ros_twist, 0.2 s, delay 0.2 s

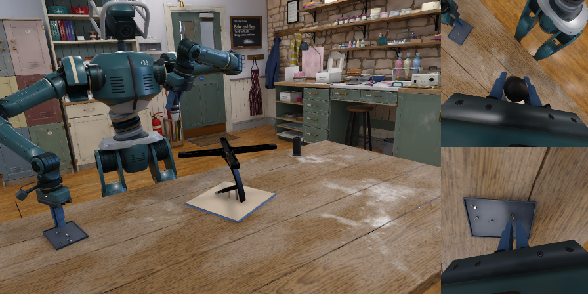R 386 -368 34, 0 0 -100, -86 -50 0, 8. L 395 62 368, -37 -24 -90, -55 84 0, 34. Base. Camera 1445 -339 515, -84 47 -27, 50 86 -6

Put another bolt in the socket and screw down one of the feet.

right_twist: {linear: {x: 0.000, y: 0.000, z: -0.002}, angular: {x: 0.00, y: 0.00, z: 0.00}}
right_gripper: {position: 0.009}
left_twist: {linear: {x: 0.000, y: 0.000, z: 0.000}, angular: {x: 0.00, y: 0.00, z: 0.00}}
left_gripper: {position: 0.000}
cmd_vel: {linear: {x: 0.000, y: 0.000}, angular: {z: 0.00}}
